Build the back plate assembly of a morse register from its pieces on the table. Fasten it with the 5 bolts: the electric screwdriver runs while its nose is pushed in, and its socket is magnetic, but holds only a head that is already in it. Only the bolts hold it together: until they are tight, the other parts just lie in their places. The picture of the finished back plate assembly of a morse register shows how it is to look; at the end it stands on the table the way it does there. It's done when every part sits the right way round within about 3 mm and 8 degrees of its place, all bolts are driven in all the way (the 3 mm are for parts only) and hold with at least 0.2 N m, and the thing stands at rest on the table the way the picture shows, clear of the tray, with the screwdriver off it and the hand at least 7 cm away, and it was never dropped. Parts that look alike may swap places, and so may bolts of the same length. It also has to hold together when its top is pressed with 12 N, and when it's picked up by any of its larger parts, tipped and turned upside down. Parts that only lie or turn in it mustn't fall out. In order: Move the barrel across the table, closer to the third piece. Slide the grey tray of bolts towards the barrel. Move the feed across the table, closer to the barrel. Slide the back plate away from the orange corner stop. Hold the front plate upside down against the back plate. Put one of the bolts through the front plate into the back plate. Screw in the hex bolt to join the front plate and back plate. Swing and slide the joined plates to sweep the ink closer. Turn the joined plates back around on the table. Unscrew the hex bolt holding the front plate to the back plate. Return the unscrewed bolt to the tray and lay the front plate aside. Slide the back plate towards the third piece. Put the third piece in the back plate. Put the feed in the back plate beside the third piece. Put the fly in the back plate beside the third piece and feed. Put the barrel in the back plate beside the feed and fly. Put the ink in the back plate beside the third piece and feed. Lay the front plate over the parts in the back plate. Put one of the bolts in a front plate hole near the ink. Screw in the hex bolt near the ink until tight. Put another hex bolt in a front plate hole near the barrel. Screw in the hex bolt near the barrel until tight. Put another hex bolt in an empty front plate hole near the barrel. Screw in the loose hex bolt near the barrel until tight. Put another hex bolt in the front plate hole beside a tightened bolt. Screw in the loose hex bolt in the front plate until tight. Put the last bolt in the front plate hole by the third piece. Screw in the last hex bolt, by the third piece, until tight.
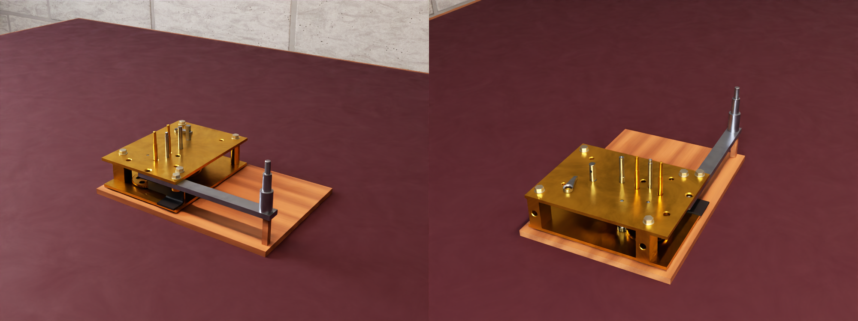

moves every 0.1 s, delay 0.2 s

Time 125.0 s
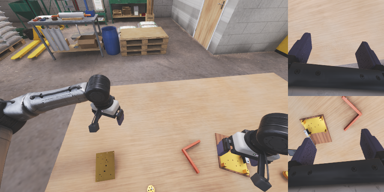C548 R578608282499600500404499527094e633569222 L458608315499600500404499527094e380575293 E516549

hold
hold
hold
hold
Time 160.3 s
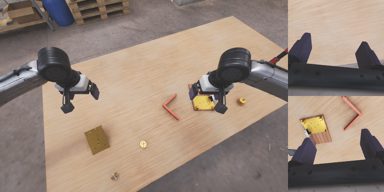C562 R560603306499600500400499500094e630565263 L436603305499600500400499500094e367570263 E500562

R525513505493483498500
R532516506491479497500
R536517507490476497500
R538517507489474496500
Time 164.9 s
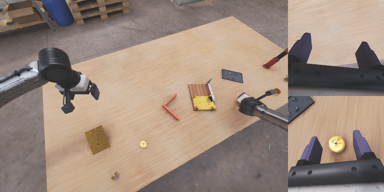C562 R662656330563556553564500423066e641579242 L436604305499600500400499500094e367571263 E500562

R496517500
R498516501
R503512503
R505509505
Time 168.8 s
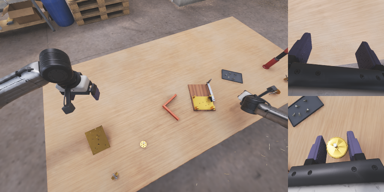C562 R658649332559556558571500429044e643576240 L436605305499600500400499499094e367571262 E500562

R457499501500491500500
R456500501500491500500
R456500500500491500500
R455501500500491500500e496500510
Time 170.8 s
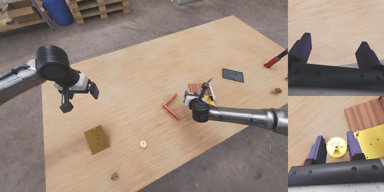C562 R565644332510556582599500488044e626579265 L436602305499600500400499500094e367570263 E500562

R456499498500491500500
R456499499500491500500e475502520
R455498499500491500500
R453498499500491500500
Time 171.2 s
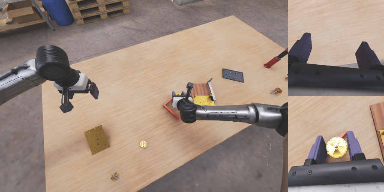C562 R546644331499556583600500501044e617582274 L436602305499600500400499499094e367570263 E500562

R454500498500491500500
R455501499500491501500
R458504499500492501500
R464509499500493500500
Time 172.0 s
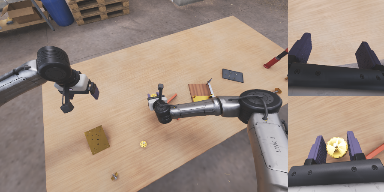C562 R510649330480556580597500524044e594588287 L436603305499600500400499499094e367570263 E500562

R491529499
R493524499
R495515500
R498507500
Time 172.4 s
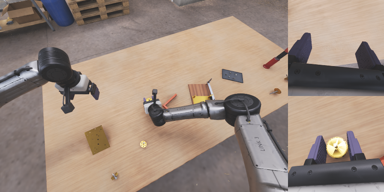C562 R505661330479556580597500526044e587597287 L436604305499600500400499500094e367570263 E500562

R500501500
hold
hold
hold
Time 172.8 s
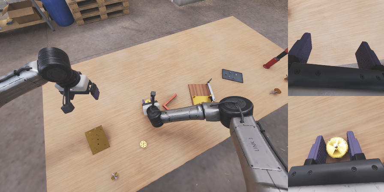C562 R504665330479556580597500526044e585600286 L436604305499600500400499500094e367570263 E500562

hold
R500500500
R500502500
R501504500
R501505500
R500504500
R500503500
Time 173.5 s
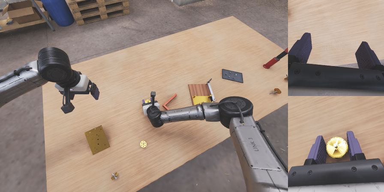C562 R504666330479556580597500526044e585600286 L436604305499600500400499499094e367570263 E500562

R500500500
hold
hold
hold
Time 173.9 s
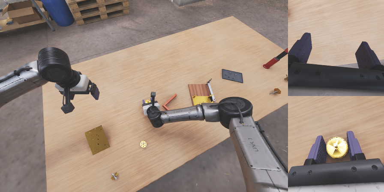C562 R504666330478556580597500526044e585601286 L436604305499600500400499499094e367571263 E500562

hold
hold
hold
hold
R500500500500500500514
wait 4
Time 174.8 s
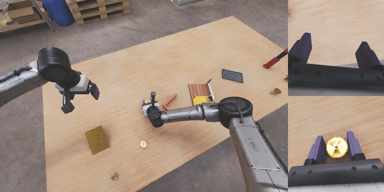C562 R504666330478556580597500526047e585601286 L436604305499600500400499500094e367570263 E500562

hold
R500499499
R502495494
R503492489500500500508
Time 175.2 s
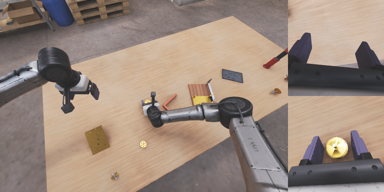C562 R504666330479556580597500526058e585601286 L436604305499600500400499500094e367570263 E500562

R504489486
R504486486
R504480487
R504476488
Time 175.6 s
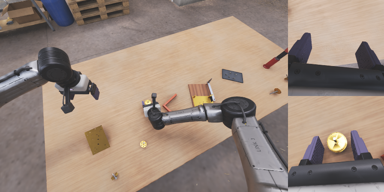C562 R505663326478556580597500526058e587599286 L436604305499600500400499500094e367570263 E500562

R503478490
R502483493
R501491496
hold
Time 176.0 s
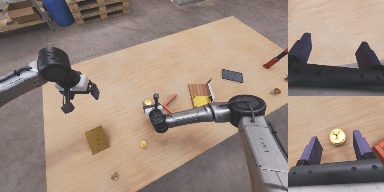C562 R507654320478556580597500526066e591595286 L436604305499600500400499500094e367570263 E500562

hold
hold
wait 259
R500498500
R500493500
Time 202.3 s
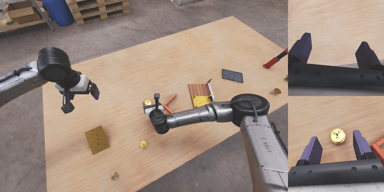C562 R507652319478556580597500526066e592594286 L436604305499600500400499500094e367570263 E500562

R500490500
hold
hold
R500500500
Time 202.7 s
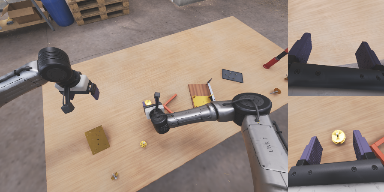C562 R507649319478556580597500526066e592593286 L436604305499600500400499500094e367570263 E500562

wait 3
B501501500
B507503500
B517507500
B527513500
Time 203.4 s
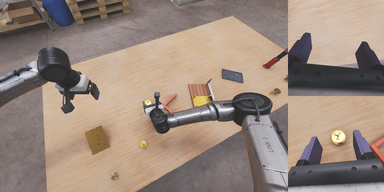C562 R507649319478556580597500526066e592592286 L436604305499600500400499499094e367570262 E500562

B537518500
B546521500
B552524500
B556526500
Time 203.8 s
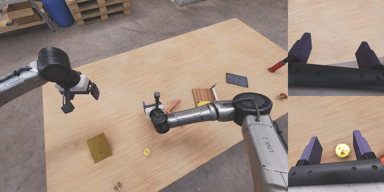C562 R507649319478556580597500526066e594592284 L436604305499600500400499499094e368570260 E500562

B559527500
B561528500
B560528500
B557527500
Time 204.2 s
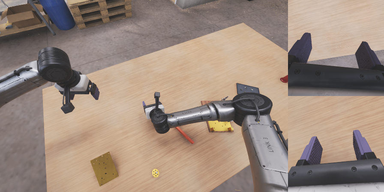C562 R507649319478556580597500526066e594592283 L436604305499600500400499499094e369570259 E500562

B552524500
B545521500
B537517500
B528513500
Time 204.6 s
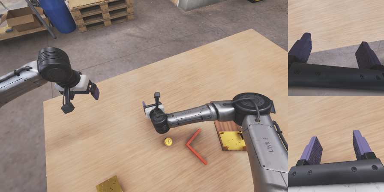C562 R507649320478556580597500526066e594593283 L436603306499600500400499500094e368571260 E500562

B518509500
B508504500
B502500498
B499499494
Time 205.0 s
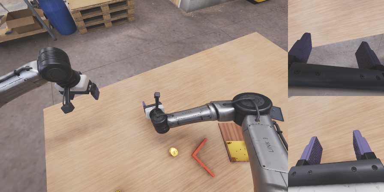C562 R507649320478556580597500526066e593593285 L436603306499600500400499500094e368571262 E500562

B499500488
B500500483
B501500478
B501501473
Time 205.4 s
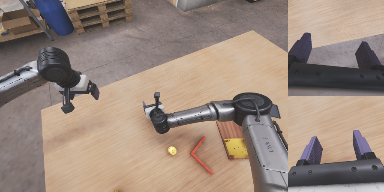C562 R507649319478556580597500526066e592592287 L436604305499600500400499500094e367570262 E500562

B500501467
B500500463
B500499458
B500500454
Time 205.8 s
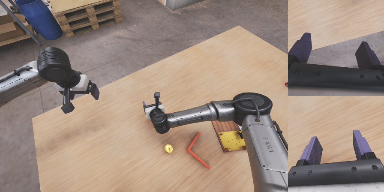C562 R507649319478556580597500526066e591592287 L436604305499600500400499500094e366570261 E500562

B500500449
B501500446
B500500442
B500500437
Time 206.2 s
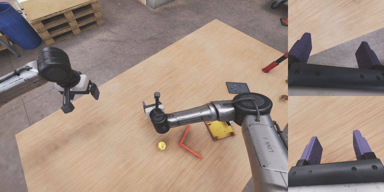C562 R507649319478556580597500526066e591592288 L436604305499600500400499499094e366570260 E500562

B500500433
B500500431
B500500428
B500500425
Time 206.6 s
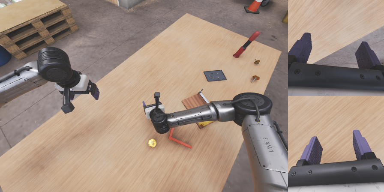C562 R507649319478556580597500526066e590592289 L436604305499600500400499500094e365570259 E500562

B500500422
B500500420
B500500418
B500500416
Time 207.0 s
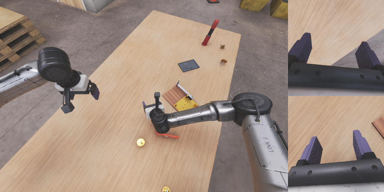C562 R507649319478556580597500526066e590592289 L436604305499600500400499500094e365570259 E500562

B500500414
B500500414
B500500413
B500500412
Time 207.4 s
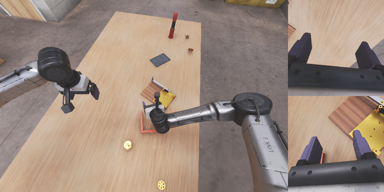C562 R507649319478556580597500526066e589592289 L436604305499600500400499500094e365570258 E500562

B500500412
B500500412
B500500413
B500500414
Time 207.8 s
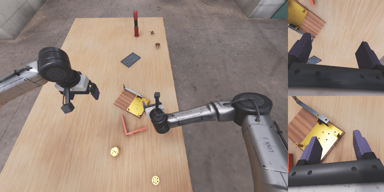C562 R507649319478556580597500526066e589592289 L436604305499600500400499500094e365570258 E500562

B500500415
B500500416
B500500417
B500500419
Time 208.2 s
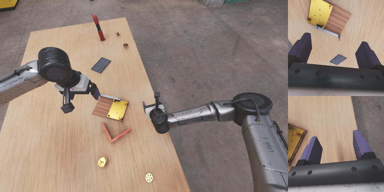C562 R507649319478556580597500526066e590592289 L436604305499600500400499500094e365570258 E500562

B500500422
B500500424
B500500427
B500500430
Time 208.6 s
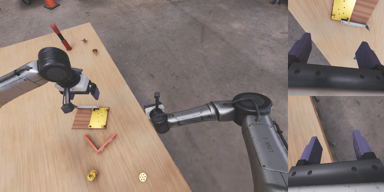C562 R507649319478556580597500526066e590592289 L436604305499600500400499500094e365570259 E500562

B500500434
B500500437
B500500441
B500500445
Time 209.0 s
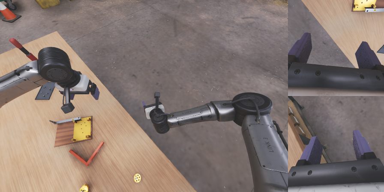C562 R507649319478556580597500526066e590592288 L436604305499600500400499500094e366570260 E500562

B500500449
B500500453
B500500457
B500500462
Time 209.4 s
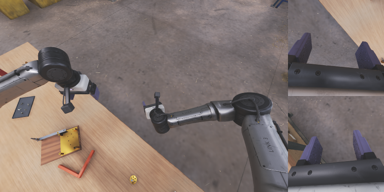C562 R507649319478556580597500526066e591592288 L436604305499600500400499500094e366570260 E500562

B500500467
B500500473
B500500477
B500500482
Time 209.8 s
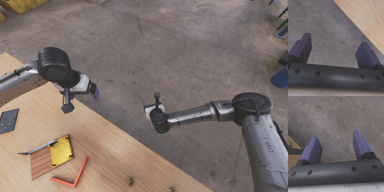C562 R507649319478556580597500526066e591592287 L436604305499600500400499499094e366570261 E500562

B500500487
B500500493
hold
hold
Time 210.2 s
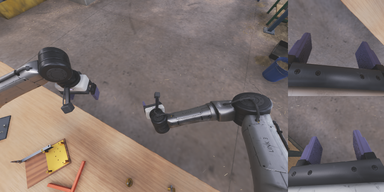C562 R507649319478556580597500526066e592592286 L436604305499600500400499499094e367570262 E500562

hold
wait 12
E501500
E514494
E540484
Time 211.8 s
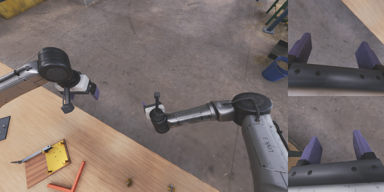C562 R507649319478556580597500526066e592592286 L436604305499600500400499500094e367570263 E500562

E574470
E606457
E630448
E642443
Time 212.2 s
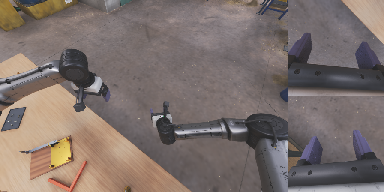C557 R523650315494556583600500507066e601594266 L451605314499600500402499518094e375572285 E511558

E640444
E625450
E598461
E563475
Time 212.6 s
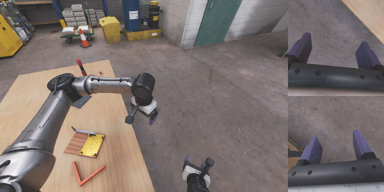C544 R565655283541556572587500451066e602599199 L505610323499600500429499570094e426577341 E545544

hold
hold
hold
hold
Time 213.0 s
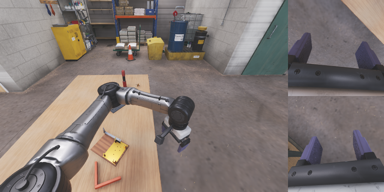C537 R577657261559556558570500429066e590601170 L530612316499600500451499587094e459579355 E561538

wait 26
R501498498499500501500 L498501502500501500460
R502493492497500503500 L492503508500503501460
R504487484494500506500 L484506517499505503460
R508480475491500510500 L475509525499508504500
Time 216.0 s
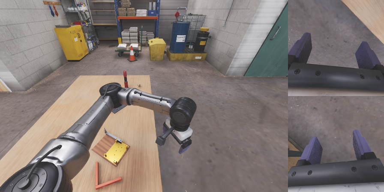C537 R578657260559557557569500428066e590601169 L531612316499600500452499588094e460579355 E561538

R511475468488500512500 L468511532499511504460
R511471463486500514500 L465512536499512505467
R510470461486500515500 L463512539499512506500
R511470461486500515500 L463512539500512506500
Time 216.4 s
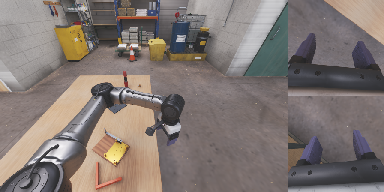C537 R581649251551570549569500428066e593589160 L521616326495600499462499593073e448580357 E561538

R511469462485500515500 L462512539500513505500
R510469462485500515500 L462512538499513505500
R510469462485500515500 L461512538499512506500
R511468461485500515500 L462512538499512506500
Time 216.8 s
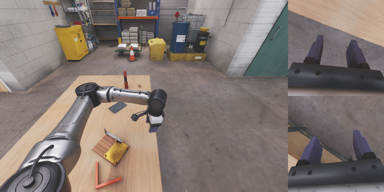C537 R586636234534588533570500428066e593571145 L505621343487599500480497598049e430579356 E561538

R511468461486500515500 L462512538499513505500
R509470464487500514500 L462513539500513505500
R506474470488500512500 L462515540500512506500
R505481478491500509500 L464515541501512506500
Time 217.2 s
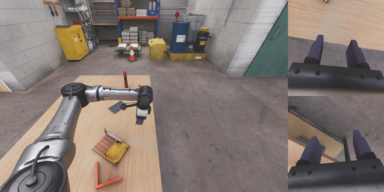C537 R590623218514598513570500428066e589560132 L488626359479598501499499600049e416578353 E561538

R504488486494500505500e497492495 L465514541502513505500
R502495493 L464513540502513505500
L463512539502513505500
R500500500 L463512539503513505500
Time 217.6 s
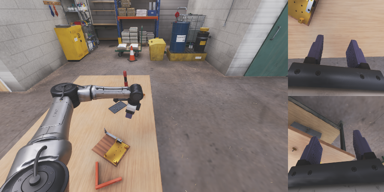C537 R592615208501600501570500428066e586557127 L472633376472596506517499598049e408577350 E561538

L463512540503512505500
L464514540503512505500
L464514541503513505500
L464513540503513505500
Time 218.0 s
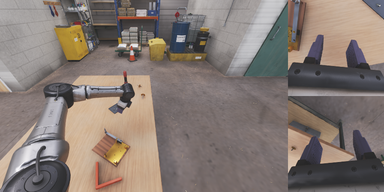C537 R592614207501600500570499429066e586556127 L456638393466593514536498593049e403575348 E561538

L464512538503513504500
L465512538503513504500
L466514537503512505500
L470518535503511504500
